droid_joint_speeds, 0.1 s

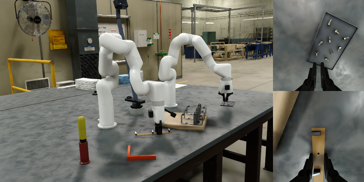R joints 23 6 -5 150 2 24 -40, 415 -220 25, 0 0 -100, 82 -57 0, 26. L joints -9 13 -28 134 11 35 86, 413 603 59, 0 1 -100, 75 66 1, 11. Camera 1361 -1286 538, -71 68 -19, 69 72 -4

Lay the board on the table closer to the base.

[0.00, 0.01, -0.02, 0.02, -0.04, -0.03, 0.02, 0.54, 0.00, 0.00, 0.00, 0.00, 0.00, 0.00, 0.00, 0.88]
